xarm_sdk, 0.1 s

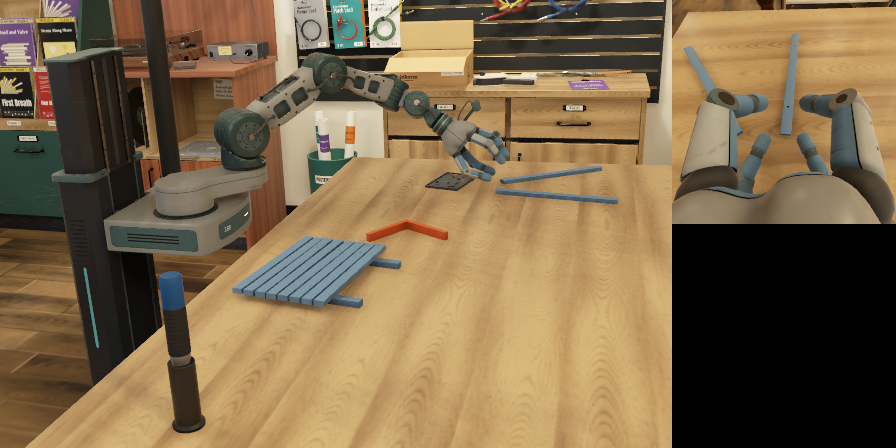R 754 426 838, 80 -4 -60, -46 -68 -57, 63, tips 0 -41 158, 41 0 157, 0 41 157, -41 0 158. Base. Camera 994 -1666 1400, -30 90 -32, 95 30 -5
arm.set_servo_cartesian([753.9, 425.8, 837.6, -136.6, -34.5, -62.3])
arm.set_gripper_position(331)
arm.move_thumb(0.0, -41.0, 157.6)
arm.move_index(40.6, 0.0, 157.3)
arm.move_middle(0.0, 40.6, 157.3)
arm.move_ring(-41.3, 0.0, 157.6)
base.move(0.0, 0.0, 0.0)

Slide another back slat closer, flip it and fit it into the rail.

arm.set_servo_cartesian([779.2, 423.1, 830.7, -134.4, -35.4, -63.0])
arm.set_gripper_position(332)
arm.move_index(39.8, 0.0, 157.2)
arm.move_middle(0.0, 39.8, 157.2)
arm.move_ring(-41.5, 0.0, 157.5)
base.move(0.0, 0.1, 0.0)
